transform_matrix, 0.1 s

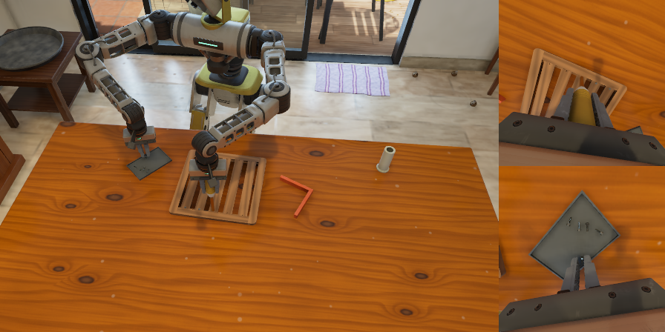R 434 -158 30, 0 0 -100, 48 -88 0, 10. L 585 188 141, 2 1 -100, 35 -94 0, 31. Base. Camera 1267 555 1171, -61 -21 -77, -32 95 0
right matrix: 0.876 0.483 0.002 0.434 0.483 -0.876 0.004 -0.158 0.004 -0.003 -1.000 0.030; gripper: 0.010
left matrix: 0.938 0.346 0.023 0.585 0.346 -0.938 0.007 0.188 0.024 0.001 -1.000 0.141; gripper: 0.031
base: 0.000 0.000 0.000

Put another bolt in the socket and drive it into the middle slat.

right matrix: 0.868 0.496 0.002 0.439 0.496 -0.868 0.005 -0.154 0.004 -0.003 -1.000 0.023
left matrix: 0.938 0.347 0.017 0.585 0.347 -0.938 0.006 0.189 0.017 0.001 -1.000 0.137; gripper: 0.021
